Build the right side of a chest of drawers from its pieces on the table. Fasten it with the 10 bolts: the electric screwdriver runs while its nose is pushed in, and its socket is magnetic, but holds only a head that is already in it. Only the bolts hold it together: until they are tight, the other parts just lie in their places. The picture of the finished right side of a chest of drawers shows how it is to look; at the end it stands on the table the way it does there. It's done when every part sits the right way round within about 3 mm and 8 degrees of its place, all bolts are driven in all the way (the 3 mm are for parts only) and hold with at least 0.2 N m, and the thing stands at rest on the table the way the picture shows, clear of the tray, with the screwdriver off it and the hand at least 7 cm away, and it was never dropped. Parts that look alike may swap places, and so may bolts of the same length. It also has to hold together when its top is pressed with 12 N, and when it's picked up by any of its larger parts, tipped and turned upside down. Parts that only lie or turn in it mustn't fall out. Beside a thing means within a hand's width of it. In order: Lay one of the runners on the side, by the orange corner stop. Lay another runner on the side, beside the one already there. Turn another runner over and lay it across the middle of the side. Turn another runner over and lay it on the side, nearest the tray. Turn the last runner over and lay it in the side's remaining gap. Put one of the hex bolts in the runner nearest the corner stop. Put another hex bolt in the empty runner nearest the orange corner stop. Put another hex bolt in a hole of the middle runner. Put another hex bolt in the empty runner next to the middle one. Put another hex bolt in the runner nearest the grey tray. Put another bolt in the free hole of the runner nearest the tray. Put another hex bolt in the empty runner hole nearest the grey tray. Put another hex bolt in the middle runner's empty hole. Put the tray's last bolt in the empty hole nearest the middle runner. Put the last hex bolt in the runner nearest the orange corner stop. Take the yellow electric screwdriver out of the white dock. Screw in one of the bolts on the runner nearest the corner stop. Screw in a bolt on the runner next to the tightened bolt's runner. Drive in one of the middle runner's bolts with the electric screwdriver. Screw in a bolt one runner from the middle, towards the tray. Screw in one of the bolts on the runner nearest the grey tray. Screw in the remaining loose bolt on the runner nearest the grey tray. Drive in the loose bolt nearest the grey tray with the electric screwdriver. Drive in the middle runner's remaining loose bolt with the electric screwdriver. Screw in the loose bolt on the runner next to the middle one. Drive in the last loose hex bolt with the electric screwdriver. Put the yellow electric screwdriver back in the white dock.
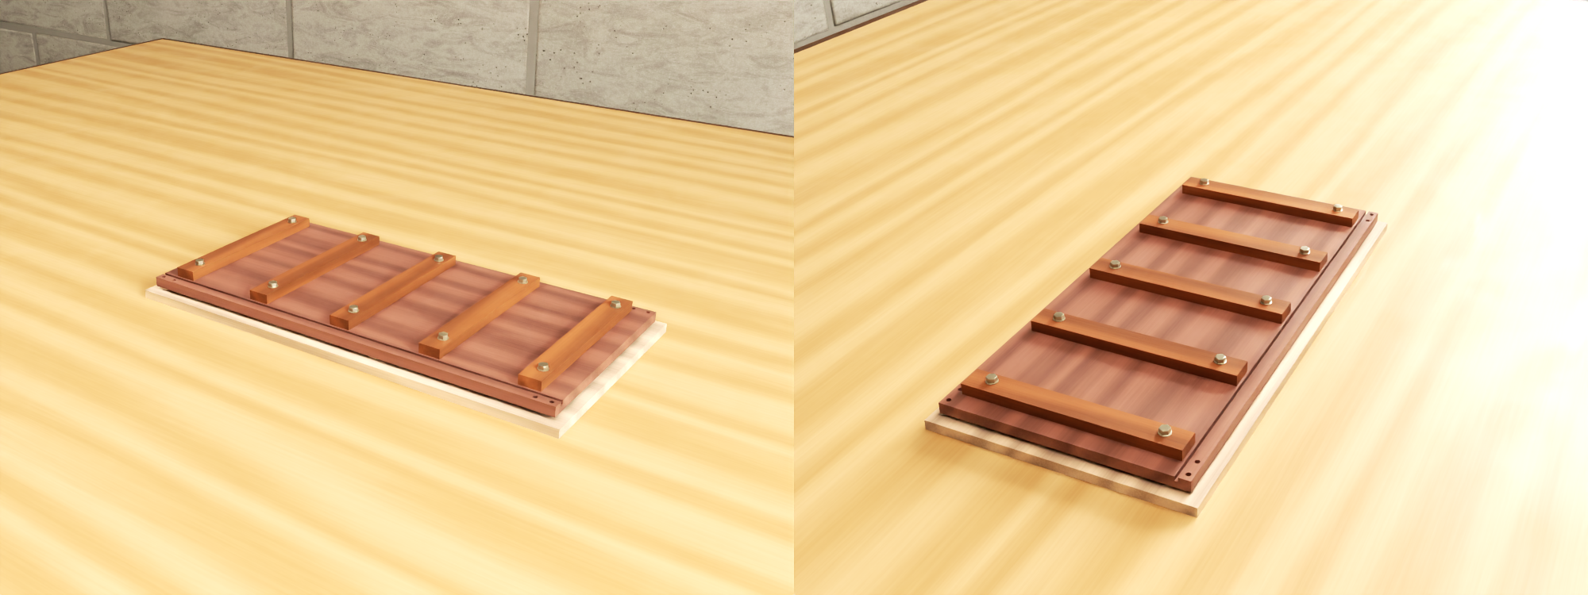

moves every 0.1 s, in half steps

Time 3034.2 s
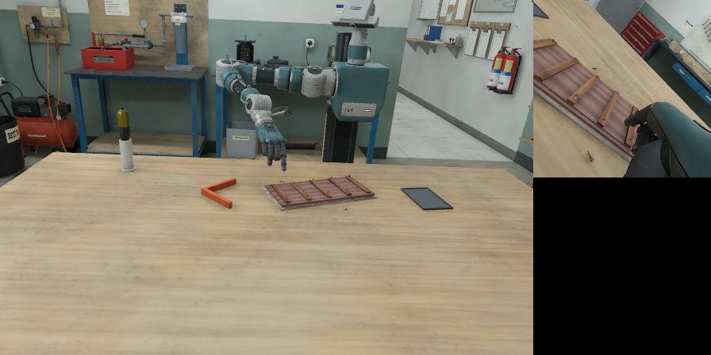C522 R512614559507598480537479409071t515488623i516604624m506544574r490540566l479539559e464557663

hold
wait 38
Rt500510501i500495501
Rt500516501i500489501
Rt500515499i500488501
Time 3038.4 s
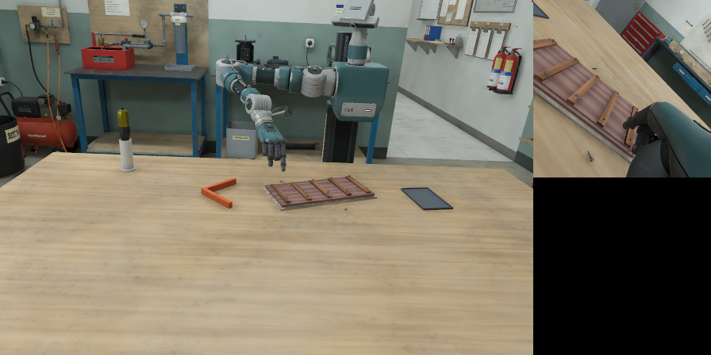C522 R512614559507598480537479409055t515499624i516595627m506544574r490540566l479539559e464557663

Rt500512493
Rt500512486i499492491
Rt500511485i499490486
Rt501510489i501489483
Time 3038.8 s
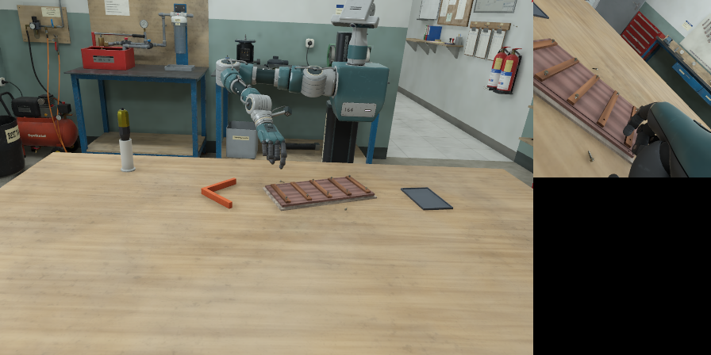C522 R512614559507598480537479409033t516514610i515582616m506544574r490540566l479539559e464557663

Rt501512494i501491489
Rt502512498i502490495
Rt501512499i501490499
Rt501507500i502488500
